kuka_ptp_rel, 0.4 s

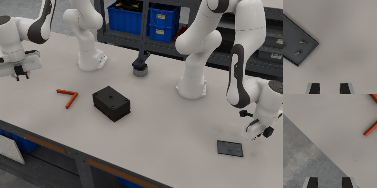R joints 5 6 -3 122 0 53 -47, 615 -336 1018, 0 0 -100, -76 65 0, 33. L joints -45 17 -5 140 4 23 2, 363 736 844, 0 0 -100, -83 56 0, 27. Camera 1274 568 1697, -71 -31 -63, -41 91 1

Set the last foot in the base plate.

L: PTP_REL {A1 -10.27, A2 2.75, A3 0.29, A4 0.17, A5 1.36, A6 -2.81, A7 -7.95}
